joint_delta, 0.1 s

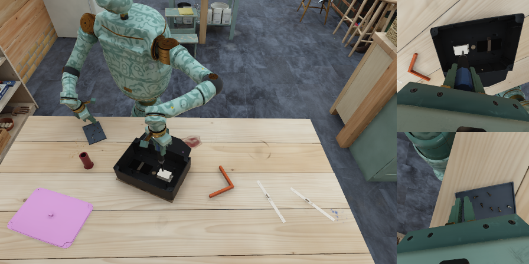R joints 39 23 -50 101 108 -134 -46, 368 -95 41, -29 16 -95, 48 88 0, 7. L joints 95 74 -87 99 124 -110 46, 458 439 229, 0 0 -100, -26 -97 -1, 27. Torso joints 320. Base. Camera 946 849 1083, -59 -28 -76, -48 88 4

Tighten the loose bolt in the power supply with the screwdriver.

R499500500501500500500501 L480480496517475531523473 B500500500
